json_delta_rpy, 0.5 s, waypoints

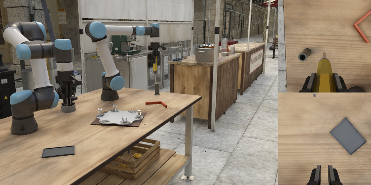R 429 -430 232, 0 0 -100, 0 -100 0, 12. L 373 640 311, 2 -2 -100, 5 -100 2, 29. Camera 1423 -1412 576, -49 84 -23, 86 50 -2

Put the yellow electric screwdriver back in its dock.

{"right": {"position": {"x": 0.1, "y": 0.0, "z": 0.0}, "rotation": {"roll": -0.1, "pitch": 0.0, "yaw": 0.0}}, "left": {"position": {"x": -27.7, "y": 88.2, "z": -4.2}, "rotation": {"roll": 0.4, "pitch": 0.3, "yaw": 0.0}, "grip": 0.18}}
